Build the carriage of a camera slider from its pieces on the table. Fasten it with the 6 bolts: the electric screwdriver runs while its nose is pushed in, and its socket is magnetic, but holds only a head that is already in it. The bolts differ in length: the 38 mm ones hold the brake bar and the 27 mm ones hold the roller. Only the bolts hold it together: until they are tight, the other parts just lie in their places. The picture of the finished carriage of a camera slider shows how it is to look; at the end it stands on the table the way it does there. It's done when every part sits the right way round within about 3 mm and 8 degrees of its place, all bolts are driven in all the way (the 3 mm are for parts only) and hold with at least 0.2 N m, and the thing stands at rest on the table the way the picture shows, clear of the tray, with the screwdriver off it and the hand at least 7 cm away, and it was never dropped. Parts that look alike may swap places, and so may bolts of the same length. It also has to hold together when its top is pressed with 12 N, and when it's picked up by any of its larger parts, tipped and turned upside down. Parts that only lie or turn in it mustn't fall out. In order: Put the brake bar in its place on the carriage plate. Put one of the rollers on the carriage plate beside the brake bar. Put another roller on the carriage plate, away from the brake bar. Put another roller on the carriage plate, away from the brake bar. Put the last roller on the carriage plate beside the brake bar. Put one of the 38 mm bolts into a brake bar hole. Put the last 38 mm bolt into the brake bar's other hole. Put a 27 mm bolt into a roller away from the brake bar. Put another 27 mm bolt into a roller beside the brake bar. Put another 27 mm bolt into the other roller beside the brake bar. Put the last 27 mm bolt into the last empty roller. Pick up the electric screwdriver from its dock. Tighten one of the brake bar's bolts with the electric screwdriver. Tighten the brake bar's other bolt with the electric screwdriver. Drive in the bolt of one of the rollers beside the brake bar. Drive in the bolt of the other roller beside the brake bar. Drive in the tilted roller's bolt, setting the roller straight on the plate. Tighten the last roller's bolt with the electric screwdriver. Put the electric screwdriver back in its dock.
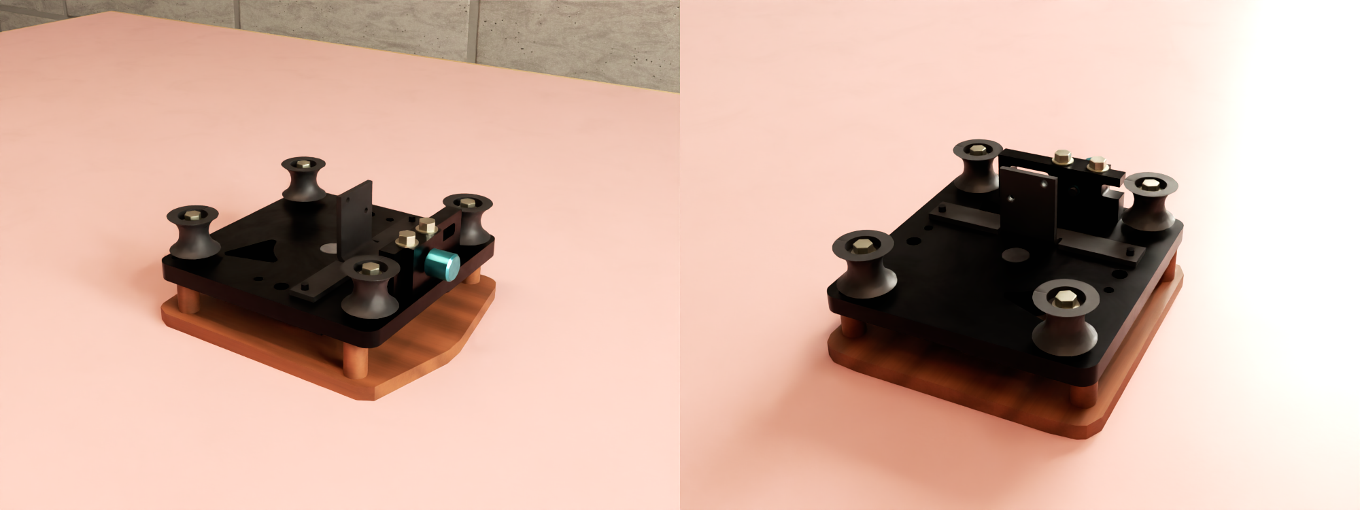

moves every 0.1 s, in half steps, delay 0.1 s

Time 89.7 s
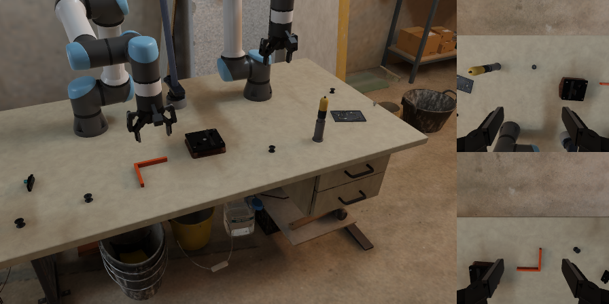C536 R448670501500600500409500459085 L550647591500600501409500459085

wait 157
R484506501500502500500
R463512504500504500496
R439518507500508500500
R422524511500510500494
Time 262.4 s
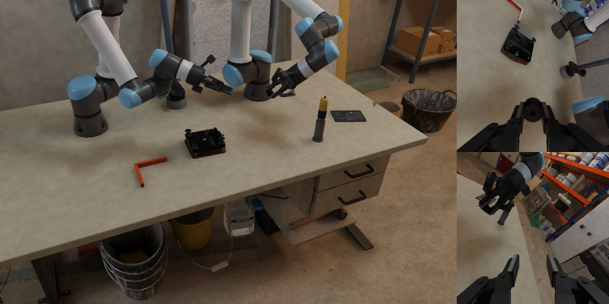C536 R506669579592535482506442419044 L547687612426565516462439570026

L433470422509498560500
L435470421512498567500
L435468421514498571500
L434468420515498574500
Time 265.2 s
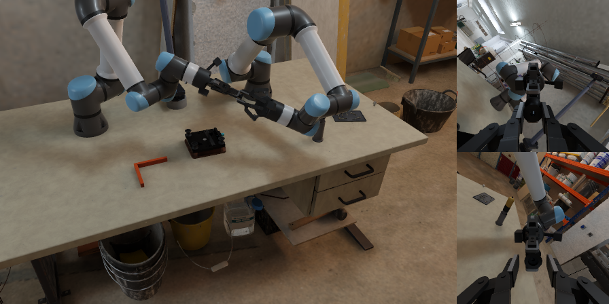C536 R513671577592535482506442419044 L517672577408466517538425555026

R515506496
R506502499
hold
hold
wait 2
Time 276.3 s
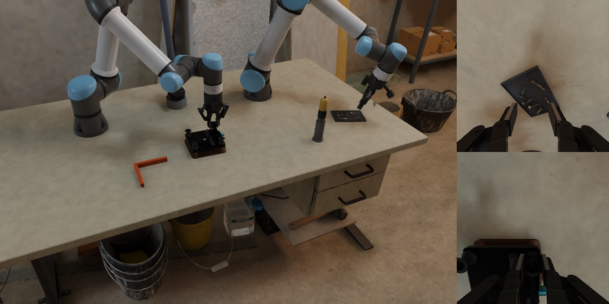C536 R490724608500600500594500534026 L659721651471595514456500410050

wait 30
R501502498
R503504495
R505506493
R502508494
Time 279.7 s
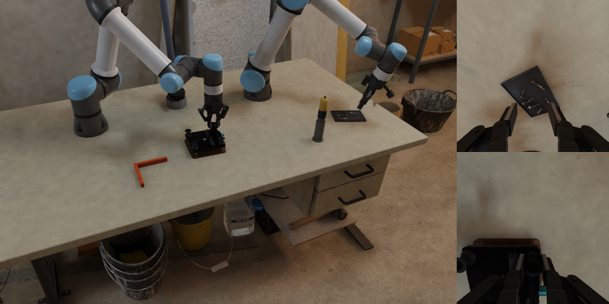C536 R490725607500600500594500534026 L659721651471595514456500410050

R499506497
hold
R500500500
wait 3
R501502498
R501506498
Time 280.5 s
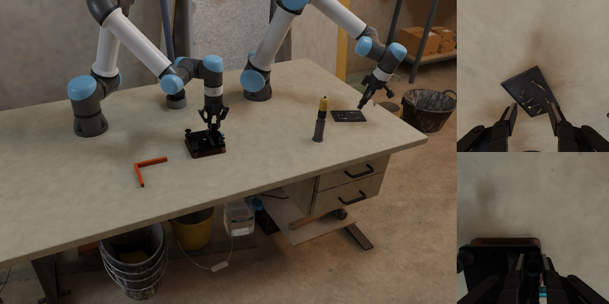C536 R490725607500600500594500534026 L659721651471595514456500410050

R501508498
R501508498
hold
R503508499
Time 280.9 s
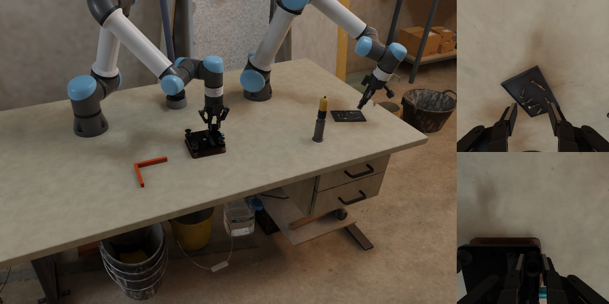C536 R490726607500600500594500534026 L659721651471595514456500410050

R502508501
hold
R501508503
hold
R499506502
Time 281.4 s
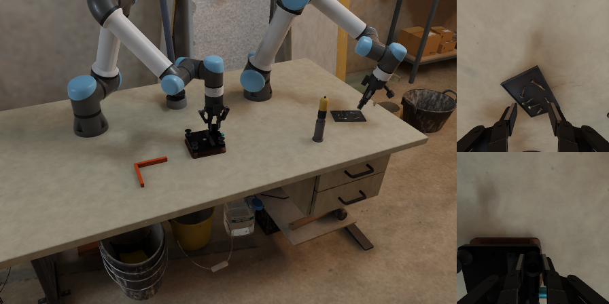C536 R490726607500600499594500534026 L659721651471595514456500410050

R499508502
R497508501
R498508499
hold
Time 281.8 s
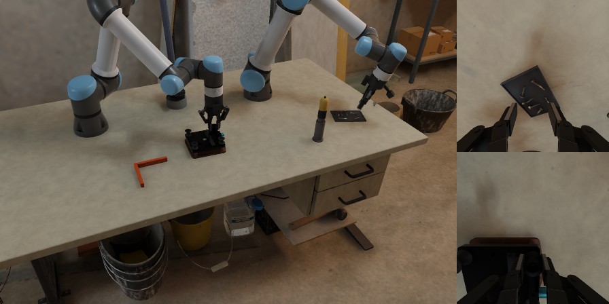C536 R490726607501600500594500534026 L659721651471595514456500410050

hold
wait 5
R500508500
R499508502
hold
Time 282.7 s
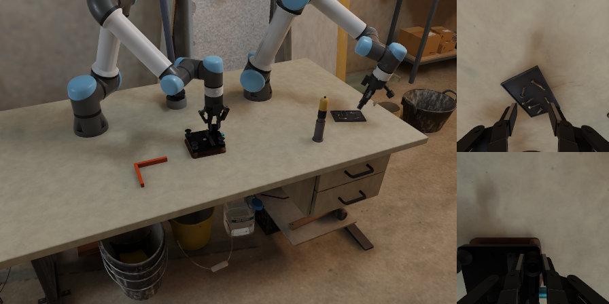C536 R490726607500600500594500534026 L659721651471595514456500410050

R498508503
R496508502
R496508499
hold
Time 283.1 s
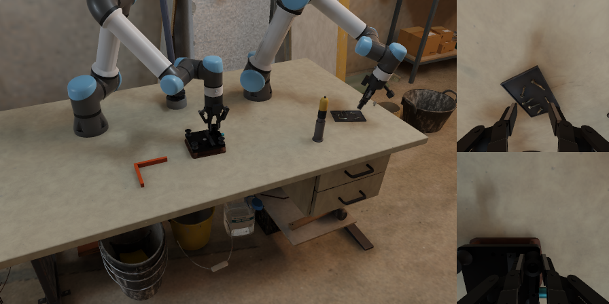C536 R490726607501600499594500534026 L659721651471595514456500410050

R497508498
R498508496
R501508496
R502508497
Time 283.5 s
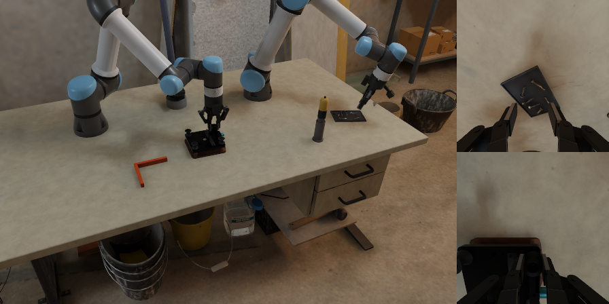C536 R490726606500600500594500534026 L659721651471595514456500410050

R504508498
R503508499
R502508501
hold
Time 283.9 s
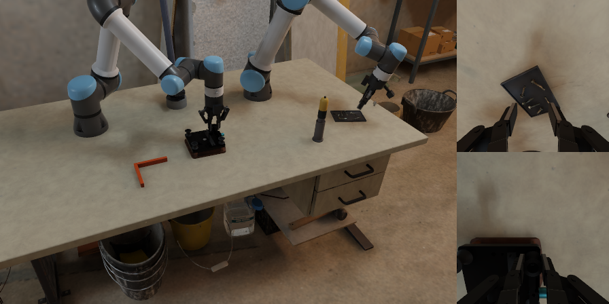C536 R490726607500600500594500534026 L659721651471595514456500410050

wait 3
R502508501
hold
hold
R499508502
hold
hold
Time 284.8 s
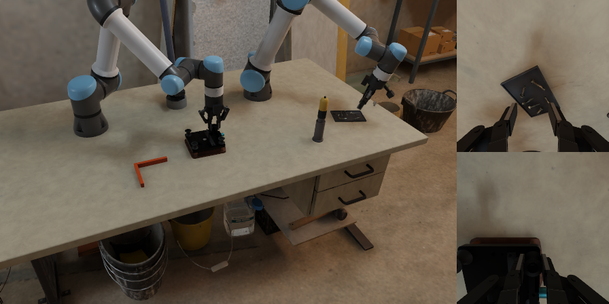C536 R490726607500600499594500534026 L659721651471595514456500410050

R500506500
R502508501
hold
R502508504
hold
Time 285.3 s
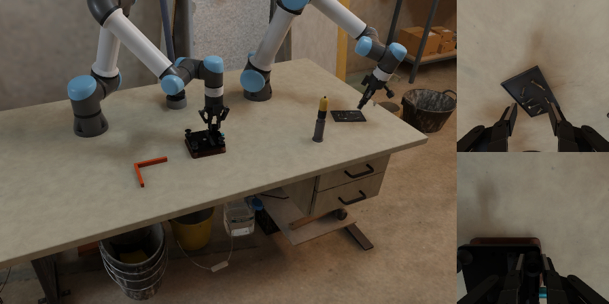C536 R490726607500600500594500534026 L659721651471595514456500410050

R501508506
R499506504
R498508503
hold
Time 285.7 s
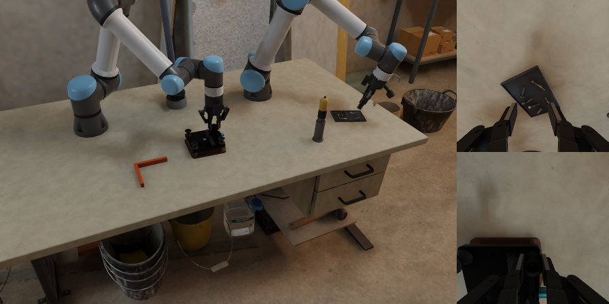C536 R490726607500600499594500534026 L659721651471595514456500410050

hold
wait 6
R501508503
hold
R501508506
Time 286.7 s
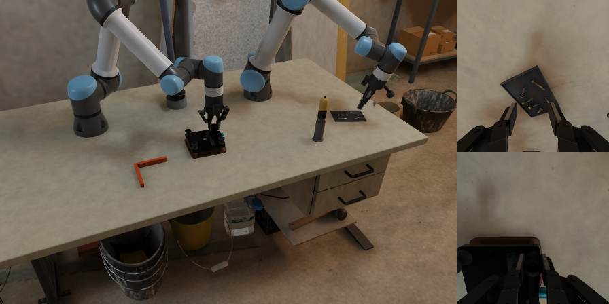C536 R490726607500600499594500534026 L659721651471595514456500410050

hold
R498508506
R497508508
hold
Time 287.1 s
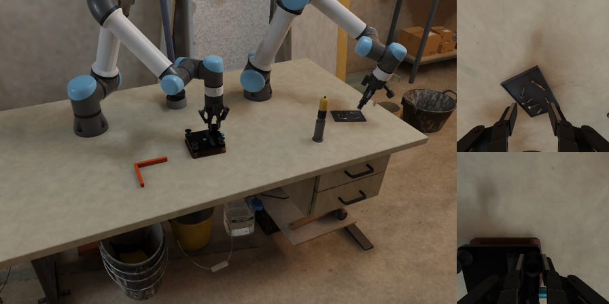C536 R490726607500600499594500534026 L659721651471595514456500410050

R497508505
R495508504
R493508503
R494510501
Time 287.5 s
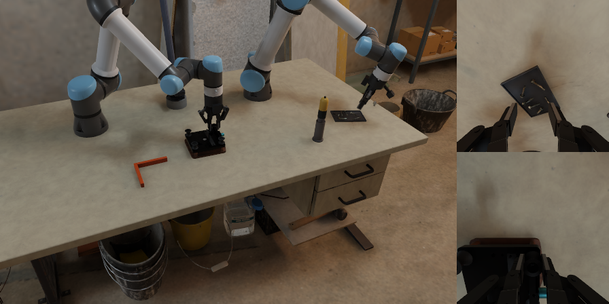C536 R490726607501600499594500534026 L659721651471595514456500410050

hold
R496510499
R498510499
R499508497
R501508498
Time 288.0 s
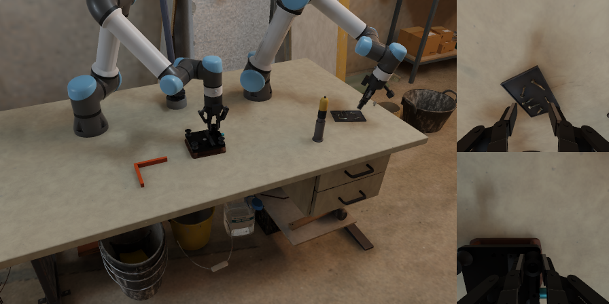C536 R490726607501600500594500534026 L659721651471595514456500410050

hold
hold
R503508499
hold
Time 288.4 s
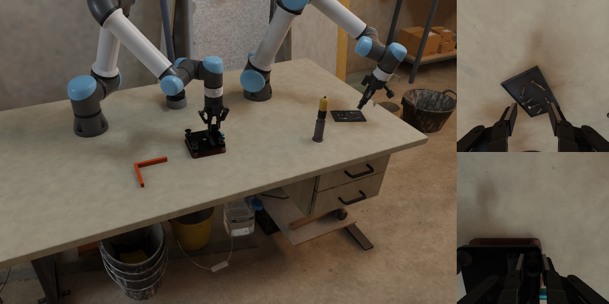C536 R490727607500600500594500534026 L659721651471595514456500410050

hold
hold
hold
R501502498500500500514
R500502500500500500511
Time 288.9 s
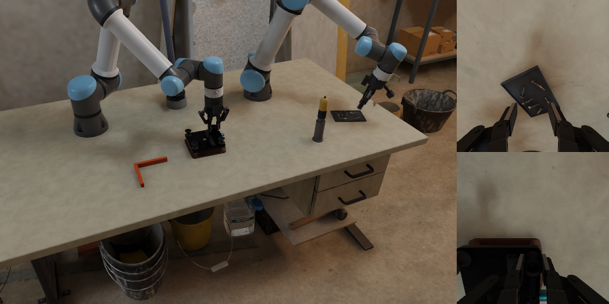C536 R490727607500600500594500534027 L659721651471595514456500410050

R500500500
hold
hold
hold
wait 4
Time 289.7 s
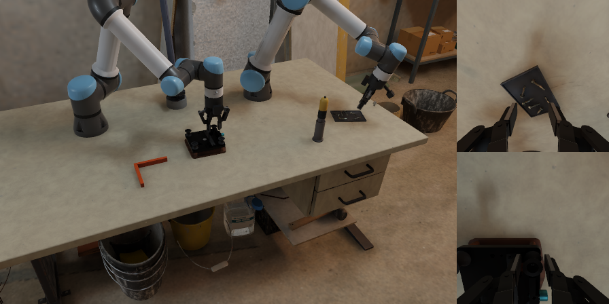C536 R490727607500600500594500534037 L659721651471595514456500410050

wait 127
R500494500 L501500498499496502496
R498474499 L503504499497486505500
R490454493500506500500 L504508501496476512494
R469444478500518500500 L503512499494464520500
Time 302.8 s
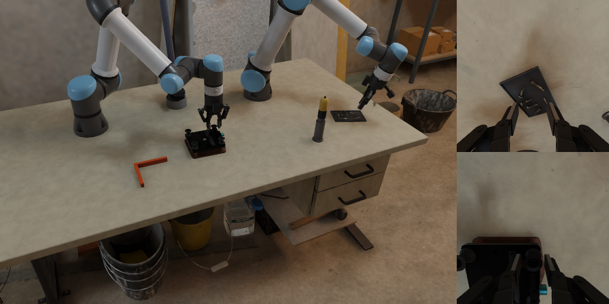C536 R490723606500600500594500534037 L659721651468594511463498407039

R446446462500528500500 L504514501493456527492
R430458449500536500500 L506514499494452533500
R422470444499542502500 L506516499498450535493
R419474441501544503500 L506518502500450539500
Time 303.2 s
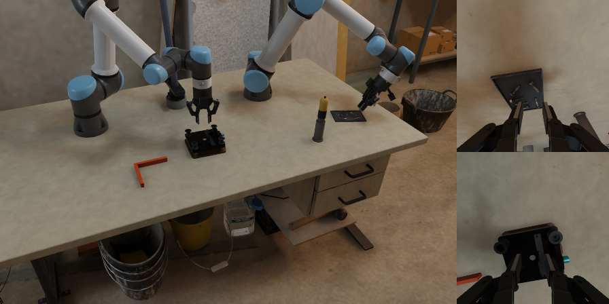C536 R478713597501600500599499511037 L660724650449586494496491400024

R417474440501544503505 L506516502501454540494
R418476439499544502500 L504516501503462538500
R418476439499544502496 L503516499504470532500
R418476439499544502500 L501522498502480521500
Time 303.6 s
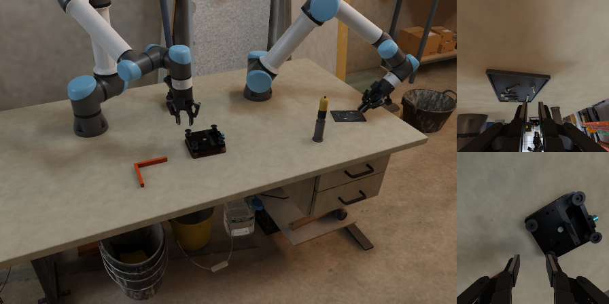C536 R460707584501600500598499478042 L661728650432569477530497405018

R417476437501544503500 L500520500501490513500
R417476437501544503500 L500514500
R417476437499544502500 L500504500499498502503
R417476440498544503500 L500500500500500500503
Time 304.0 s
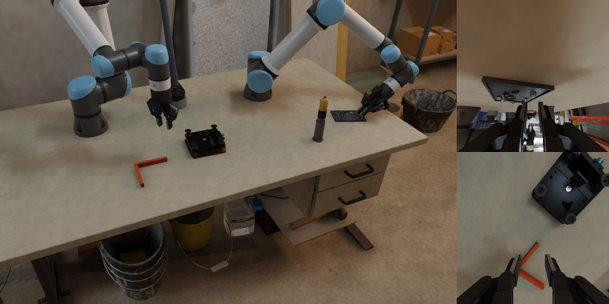C536 R442702571501600500585499447039 L661731650428563472536501407018

R417476440499544504504 L500500500501500498503
R418476439501544503500 L500500500500500500496
R421478438499544502496
R428480443499540502500
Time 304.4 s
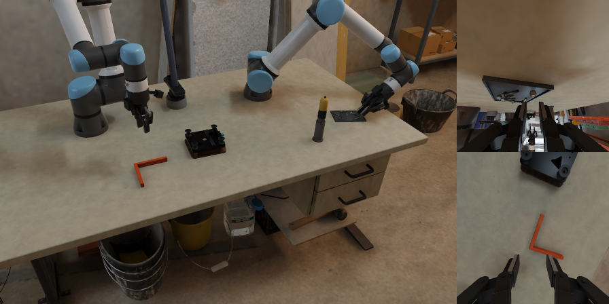C536 R424696558501600500563500422042 L661731650428563472537501407016

R437482451501534503500
R452486464501526503500
R469490478501518503500
R485496490
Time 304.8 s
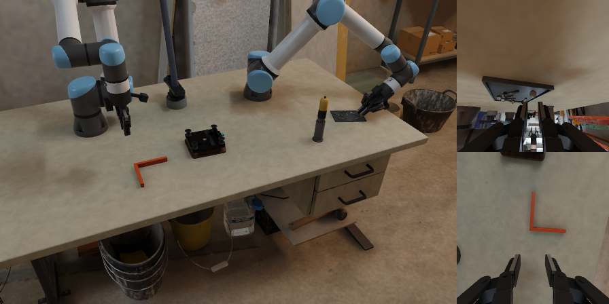C536 R412693549500600500543500410040 L661731650428563472537501407017

R495500497499502502500
hold
hold
hold
hold
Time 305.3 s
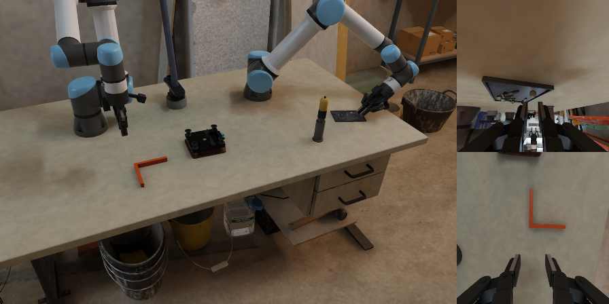C536 R411693548500600500541500409040 L661731650428563472537501407017

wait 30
L500504500
L500508500501502498500
L498512499
L499510497
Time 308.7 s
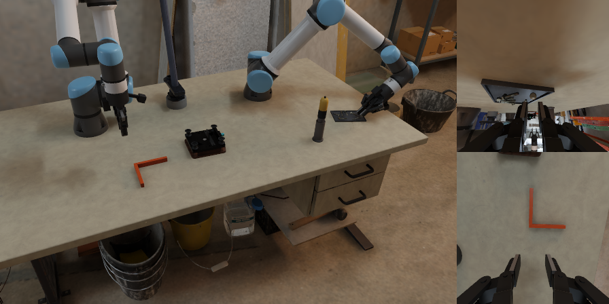C536 R411693548500600500541500409040 L661732650428564473536501407017

L501510498
L500508500
L500506500
L500504500
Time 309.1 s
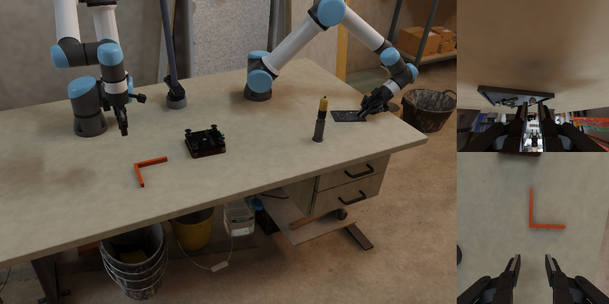C536 R411693548500600500541500409040 L661734650428564473536501407017

L500504500
L500504500
L500504500
L502504501
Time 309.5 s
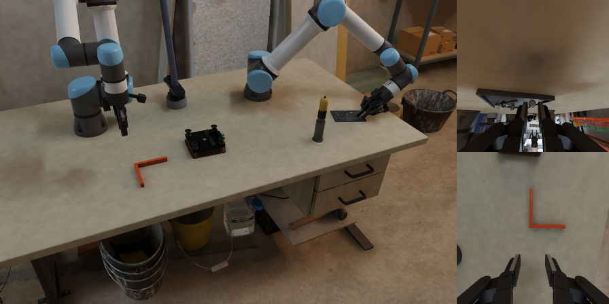C536 R411693548500600500541500409040 L661735650428564473536501407017

L500504500
L500500500
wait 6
L500500500500500500483
hold
hold
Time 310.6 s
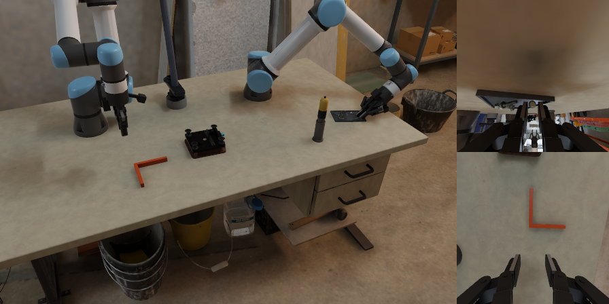C536 R411693548500600500541500409040 L661735650428564473536501407011

hold
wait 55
L497488501498502499500
L494468498
L477452491491508496500
